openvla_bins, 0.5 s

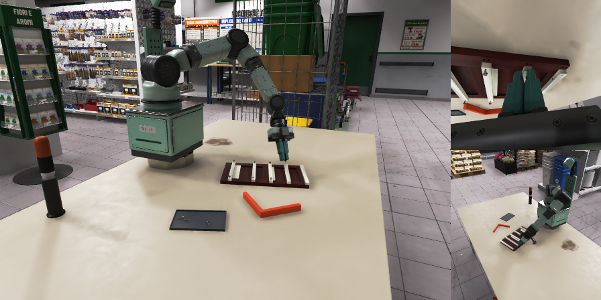R 235 30 1180, 11 97 -22, 96 -4 27, 6. Camera 450, 0 -95 -32

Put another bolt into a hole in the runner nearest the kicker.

130 133 129 128 128 128 0
